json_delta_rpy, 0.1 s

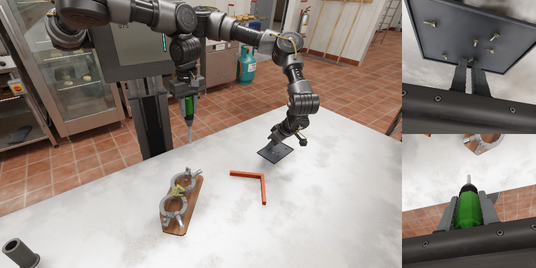R 393 80 263, 0 -1 -100, 17 -98 1, 33. L 435 448 18, -39 -12 -91, 29 -96 0, 10. Base. Camera 1018 -119 642, -75 29 -59, 38 93 -2

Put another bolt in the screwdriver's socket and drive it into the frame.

{"right": {"grip": 0.01}}
